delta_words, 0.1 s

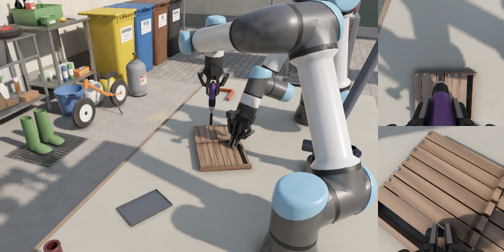R 169 641 1080, -35 90 -27, -61 0 79, 9. L 92 498 1260, -2 100 2, 100 2 7, 28. Camera 1454, -1 47 88, 100 2 0

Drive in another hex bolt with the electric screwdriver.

R right 1 down 8 tipaway 0 open 1 L down 1 tipright 1 close 10
